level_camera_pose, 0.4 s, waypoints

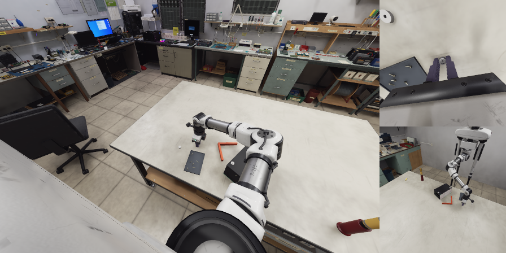R 57 703 538, 0 100 0, 43 0 90, 17. Base. Head 25 45. Camera 715, 0 70 71, 100 0 0
R514676384500600500543500590017 B500500500 E500500

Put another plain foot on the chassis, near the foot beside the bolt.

R515671384500600500544499590010
